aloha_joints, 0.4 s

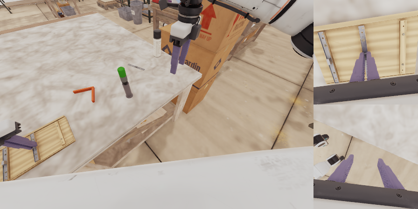R joints 100 27 -86 78 -83 99 2, 532 -142 267, 1 2 -100, 77 -64 0, 70. L joints 42 94 -68 94 -89 63 -145, 324 570 34, 0 0 -100, 57 -82 0, 7. Torso joints 354. Base. Camera 141 -7 551, 56 -6 -82, -11 -99 0
[0.732, 1.643, -1.191, 1.644, -1.550, 1.107, -2.525, 0.05, 1.745, 0.476, -1.496, 1.359, -1.448, 1.732, 0.029, 0.54, 0.354, 0.000, 0.000, 0.000]

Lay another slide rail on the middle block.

[0.733, 1.616, -1.185, 1.612, -1.552, 1.120, -2.543, 0.00, 1.744, 0.471, -1.497, 1.352, -1.448, 1.733, 0.026, 0.54, 0.353, 0.000, 0.000, 0.000]
